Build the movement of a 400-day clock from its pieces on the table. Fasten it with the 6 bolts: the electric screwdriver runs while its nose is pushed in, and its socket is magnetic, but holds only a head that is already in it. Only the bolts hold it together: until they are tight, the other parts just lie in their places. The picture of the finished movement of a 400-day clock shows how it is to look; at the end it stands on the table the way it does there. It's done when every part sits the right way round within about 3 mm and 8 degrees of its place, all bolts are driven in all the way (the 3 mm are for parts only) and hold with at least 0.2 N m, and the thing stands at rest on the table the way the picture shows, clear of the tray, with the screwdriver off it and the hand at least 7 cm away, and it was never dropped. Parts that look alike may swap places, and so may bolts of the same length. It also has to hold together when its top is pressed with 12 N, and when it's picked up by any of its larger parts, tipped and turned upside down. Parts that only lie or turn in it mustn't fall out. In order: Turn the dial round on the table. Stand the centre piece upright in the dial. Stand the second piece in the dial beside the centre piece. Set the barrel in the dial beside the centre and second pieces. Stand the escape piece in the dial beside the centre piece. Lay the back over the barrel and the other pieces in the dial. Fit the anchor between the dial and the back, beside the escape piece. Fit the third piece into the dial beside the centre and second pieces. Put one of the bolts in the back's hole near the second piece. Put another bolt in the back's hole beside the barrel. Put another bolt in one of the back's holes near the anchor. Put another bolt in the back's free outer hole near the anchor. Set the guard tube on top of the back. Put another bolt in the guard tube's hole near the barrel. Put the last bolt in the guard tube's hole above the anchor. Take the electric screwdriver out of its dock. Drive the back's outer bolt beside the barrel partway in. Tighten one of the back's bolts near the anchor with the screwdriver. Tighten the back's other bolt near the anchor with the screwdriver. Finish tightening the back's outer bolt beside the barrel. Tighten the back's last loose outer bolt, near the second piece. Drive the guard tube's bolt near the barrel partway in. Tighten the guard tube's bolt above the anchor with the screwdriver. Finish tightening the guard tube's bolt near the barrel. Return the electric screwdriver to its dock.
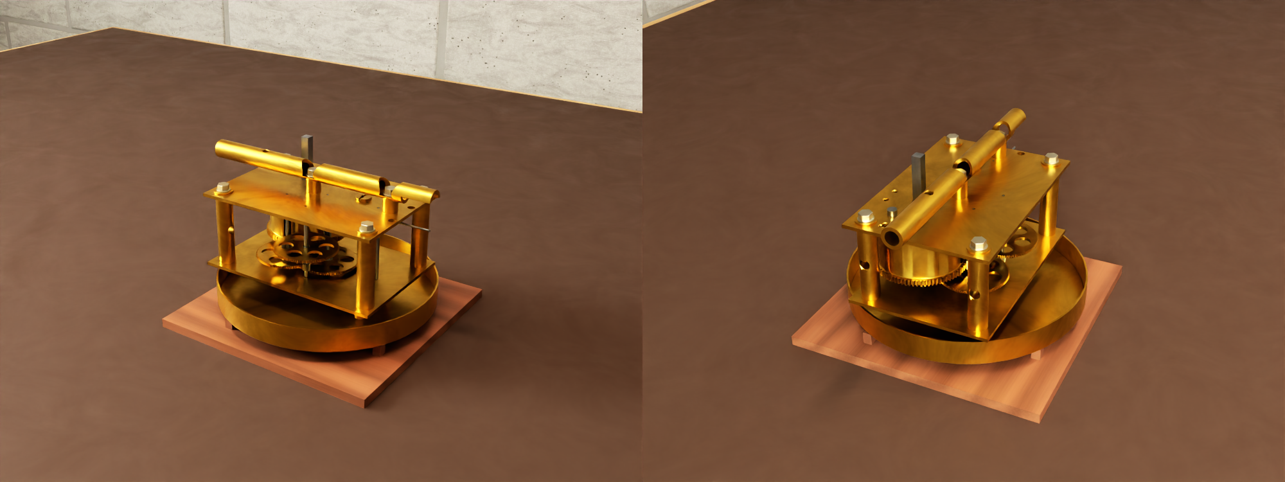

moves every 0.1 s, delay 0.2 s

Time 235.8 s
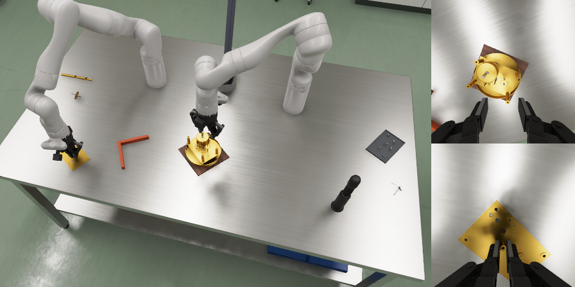C556 R345808441500600500400500505009e373670486 L486769440496600501586504449046e561659442

L500491499503481503500
R500496500 L502492499503482503500
R500490500 L502492499503483502500
R501483500500499500500 L501493500504482502500
R504480500500498500500 L501493499505482502500
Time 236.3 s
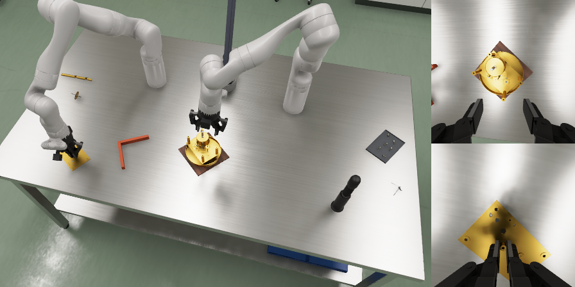C556 R345807441500600500400500505009e373670487 L486765439491599504598510481060e565656446

R510483500500493500500 L501492499505482502500
R519487500500488500500 L501492499504482502500
R525492501501484500500 L502492499504482502500
R527493500500483500500 L502493499505483502500
R527493501500482500500 L502493499506483501500
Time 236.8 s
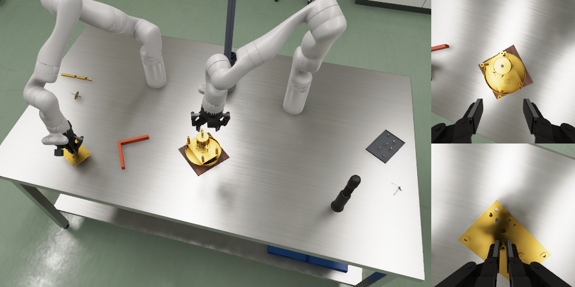C556 R349799441500600500400500495009e377664490 L486761439485599508598513514060e569652449

R528493501500482500500 L502493499505483501500
R529493500501482500500 L503493498505482501500
R528493500501482499500 L503493499506482501500
R527494500500483499500 L503493499506483501500
R526494501500484500500 L502493499506483501500
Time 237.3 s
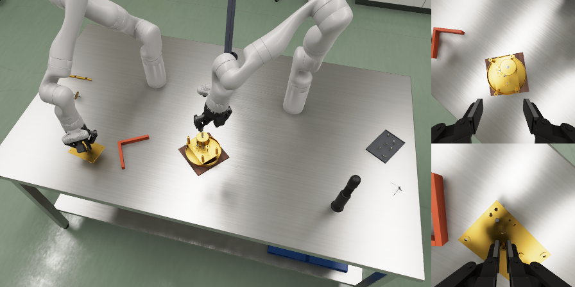C556 R364796441500600500407500463009e382660493 L488757438480597511588513546060e573650453

R527494501500483500500 L503494499506483501500
R528493501500482500500 L504494497506483501500
R529492500500482500500 L504494497507483501500
R530492500500481500500 L504495498507484500500
R530494502501481499500 L505496498507484500500
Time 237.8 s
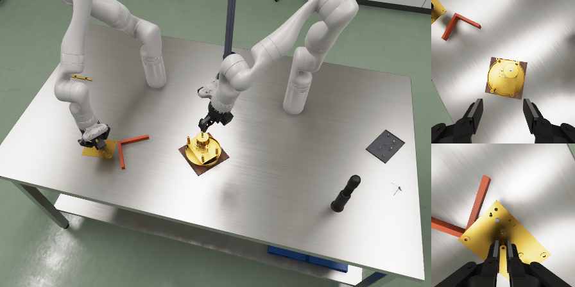C556 R378793441500600500423500436009e387656495 L489753437474596514569508572060e576647457

R529493501500481499500 L505497497507483500500
R529493500500481500500 L506498496508483500500
R529493501500482500500 L506499497508483500500
R529494502500482500500 L507501496508483500500
R528493501500482500500 L505502498508484500500
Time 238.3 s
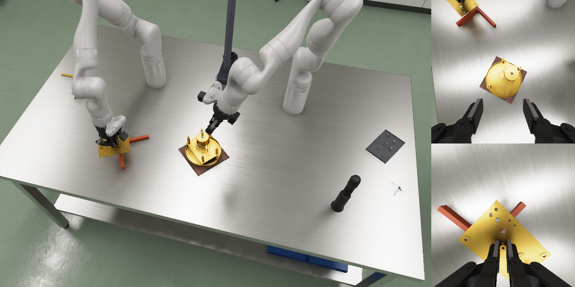C556 R394789441500600500450500414009e391653497 L492751436469593518544497590060e579646459

R528493500500482500500 L505503497508484500500
R528494501501482500500 L505504497508485500500
R528494501500482500500 L504505498508486500500
R528494500500482500500 L504506498509485499500
R527493501500482499500 L504506498509484499500
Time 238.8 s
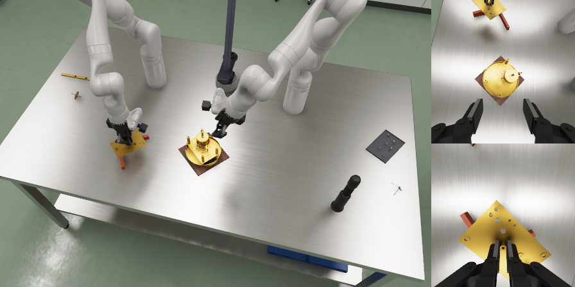C556 R409786442500600501480500402009e396652497 L495753434463590521515483597060e582646460

R528493501500482499500 L504506497509483499500
R528493500500482500500 L503506498510484499500
R529494500500482500500 L503507498510484499500
R528493500500482500500 L503507499510484499500
R529494501500481500500 L502507499510484499500
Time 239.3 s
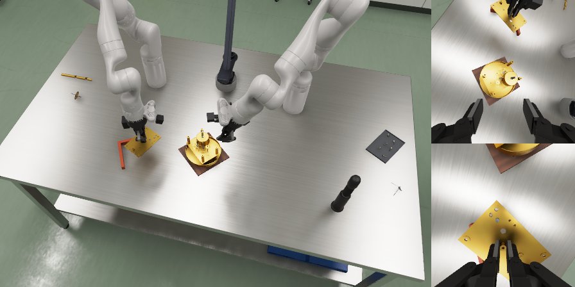C556 R424783442500600500514500401009e399651497 L497756433458587525487467594060e583647458

R530493500500481500500 L503507498510484498500
R529493500501482500500 L502507499511485498500
R530493501500482500500 L501507499511485498500
R530494501500481500500 L502507499511485498500
R530494501500480500500 L501506500510485499500
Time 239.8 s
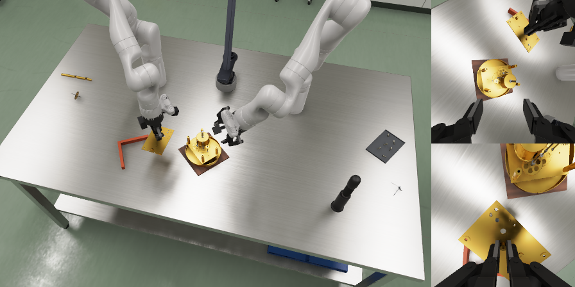C556 R439780442500600500546500411009e403652494 L498760432452583528461451578060e583648455

R529493501500481500500 L502507499511486498500
R528493502500482500500 L502507499511486498500
R525494500500484500500 L502508499512486498500
R525494500500484500500 L501508500512485498500
R527494501500483500500 L501508499512485497500
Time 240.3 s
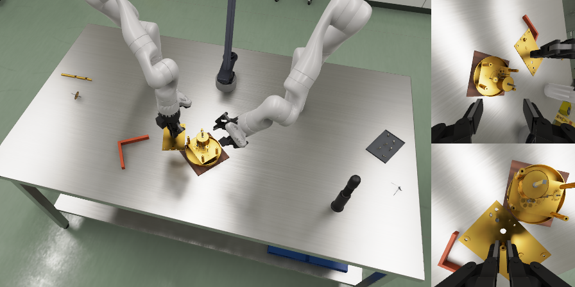C556 R455777443500600500573500432009e408653490 L499763431447579531441440553060e584650452

R529493501500482500500 L501507499512486497500
R528494501500483500500 L501507499513486498500
R527495501500483500500 L501508500513486498500
R528494501500482500500 L502508499513486497500
R524498500500485500500 L501507500513487497500
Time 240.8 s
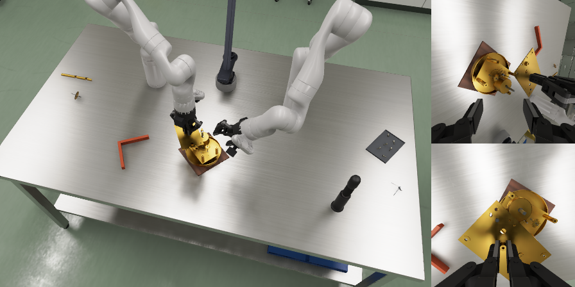C556 R469774444500600500591501458009e413656485 L500768431442574534428434521060e584653447

R518505501500489500500 L501507500513487497500
R510510500500493499500 L500507500513487497500
R504511499 L501507499513487496500
R501510500 L501508500514487496500
R499507500 L500507500514488497500
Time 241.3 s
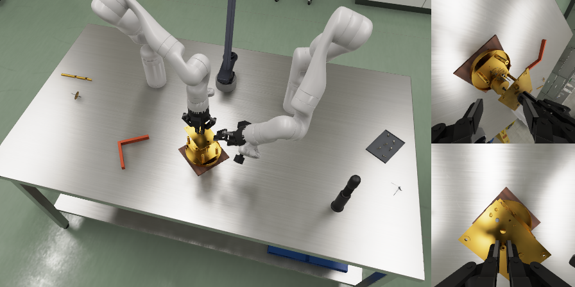C556 R480774445500600500598501480009e418660480 L500772431437569536424437487060e584656443

L501508500513488497500
L501507499513488497500
R500499500 L501506500510490497500
L500504499506494498500
L499501500503497500500
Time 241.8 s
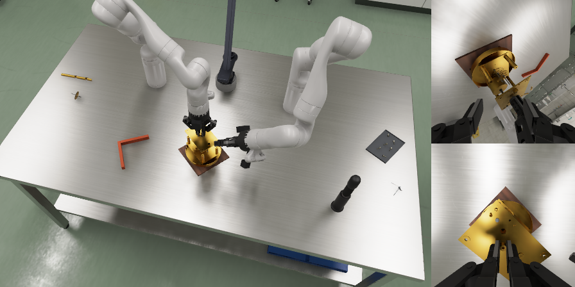C556 R480778445500600500598500481009e418661478 L501776431433564537427449455060e584660438

hold
L501500500500500500500
hold
L500500500
hold
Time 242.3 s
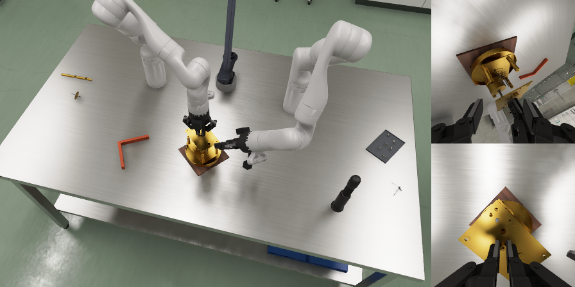C556 R480778445500600500598500481009e418661478 L501777431431562537429453448060e584661436

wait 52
R500502500
R499504500499501500500
R499504500
hold
R500499500
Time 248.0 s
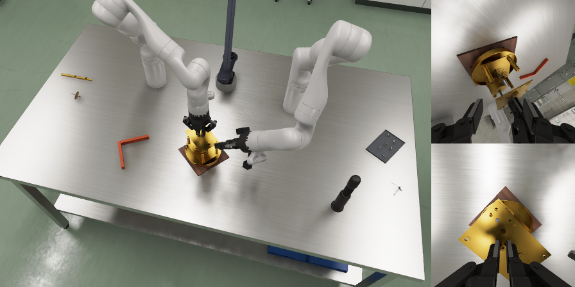C556 R480779445500600500598500480009e418661478 L501777431431562537429453448060e584661436

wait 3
R500501500
R500503500
R500503500
hold
R500500500
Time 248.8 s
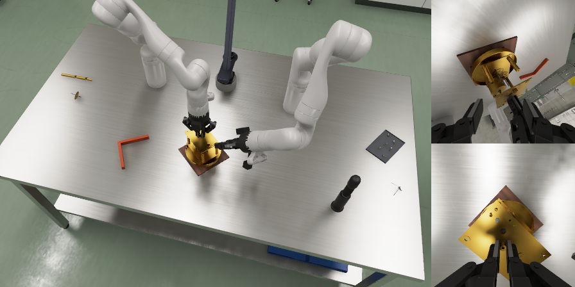C556 R480780444500600500598500480009e418661478 L501777431431562537429453448060e584661436

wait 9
R500501500
R500504500
R500508500
R501510500500499500500
R501510500
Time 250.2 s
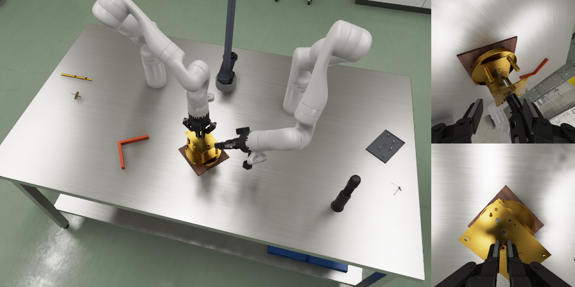C556 R480781444500600500598500480009e418662477 L501777431431562537429453448060e584661436

R500508500
R500505500
R500503500
hold
R500501500
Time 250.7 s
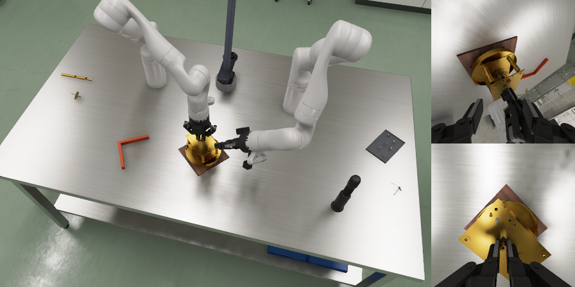C556 R480786444500600500598500481009e419664475 L501777431431562537429453448060e584661436

hold
hold
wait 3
Re504499501
hold
hold
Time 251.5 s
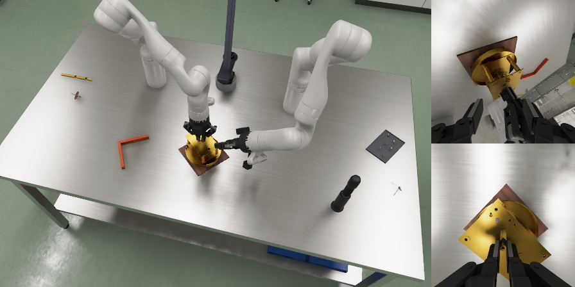C556 R480786444500600500598500481009e419664475 L501777431431562537429453448060e584661436

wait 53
R500500500501499500500
hold
hold
hold
hold
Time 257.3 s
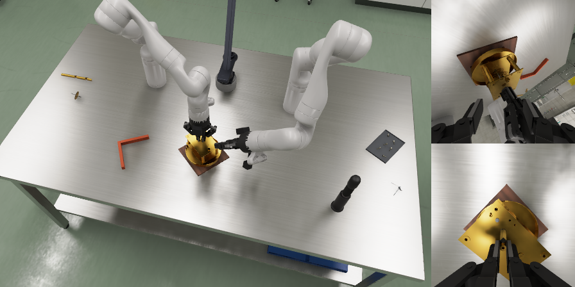C556 R480787444500600501598500482009e420665474 L501777431431562537429453448060e584661436

hold
hold
R500499500
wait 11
R500500500500500500514
hold
hold
hold
R500500500500500500488
hold
hold
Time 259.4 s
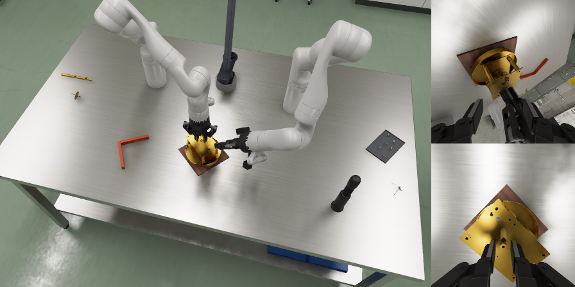C556 R480786444500600501598500482024e420664474 L501777431431562537429453448060e584661436

hold
hold
hold
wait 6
Re502497503
hold
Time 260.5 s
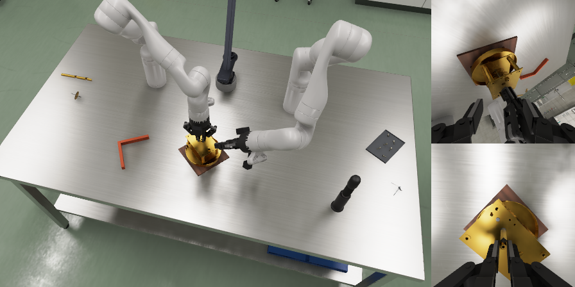C556 R480787444500600501598500482012e420665474 L501777431431562537429453448060e584661436

hold
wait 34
R500500500500500500506 L501498500500500500490
L508491498502498497500
R500499500 L517483496504495494500
R500497500 L527475493505492492500
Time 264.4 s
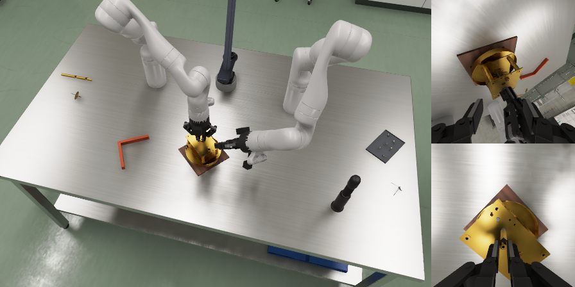C556 R480787444500600501598500482012e420664475 L501776431431562537429453448060e584661437

R500494500 L535472493506490490500
R500488500 L540471491506489489500
R500481499 L542474492507489488500
R500473499 L542479492507490489500
R500471500 L541483492506491490500
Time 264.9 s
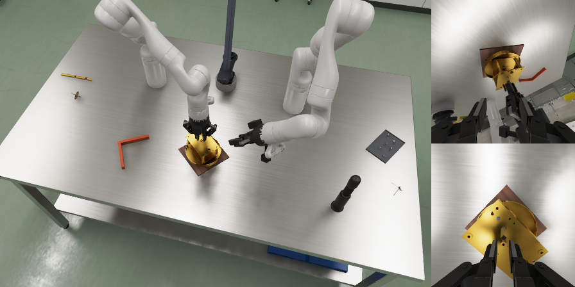C556 R480784444500600501598500482018e420663476 L516764428436569533432468434050e585650452

R500477501 L544486490506490490500
R500485500 L548485489506488489500
L553487489506487489500
R500497500 L554488489505487489500
L553492489505487489500
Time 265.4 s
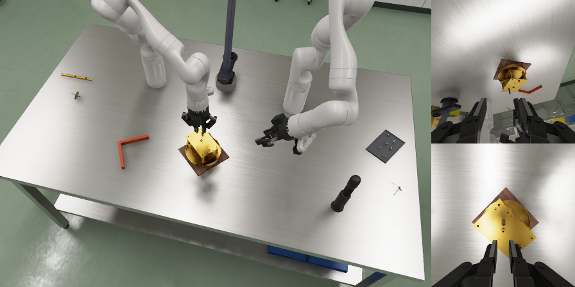C556 R480772445500600500598500482018e418658481 L539755424443577529443488419050e588644463

R500500500 L552494490505487489500
L553496490505487489500
L553497490505486489500
L553499489504486490500
L553501489504486490500
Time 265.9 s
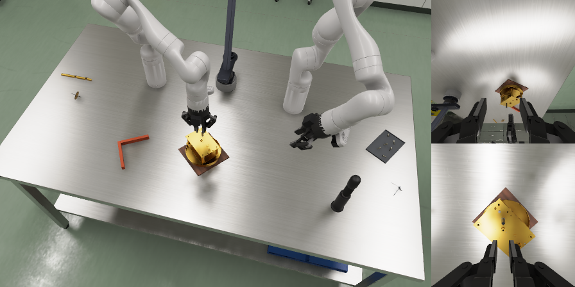C556 R480771444500600500598500482018e418658482 L566750419452585523464505407050e590643467

L549502490503487491500
L545504491503488492500
L546506490502487492500
L550507490502486491500e512506491
L552508489502485491500
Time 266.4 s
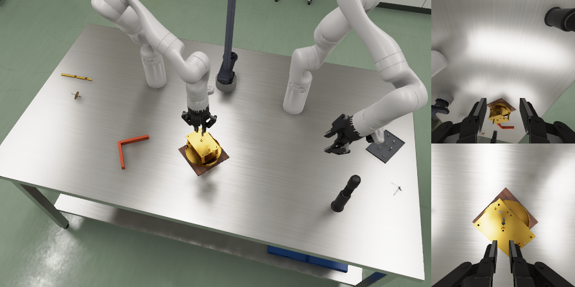C556 R480771444500600501598500482018e418658481 L593750414462591518489515402050e594644465

L552510489502485491500
L551512489501485491500
L549515490500485491500
L549517490500485492500
L549518490500485492500
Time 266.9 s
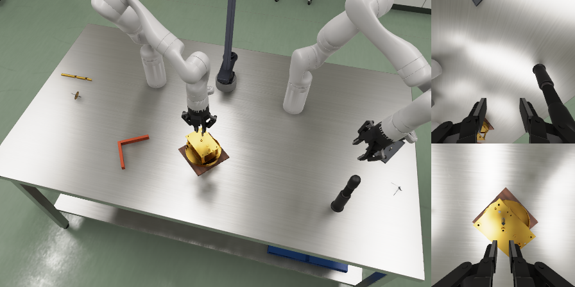C556 R480771444500600501598500482018e418658482 L619754409472595512518518403050e600648458

L548521491500484492500
L546523491499484492500
L542524492499485493500
L537524491498486493500
L536527492498486493500
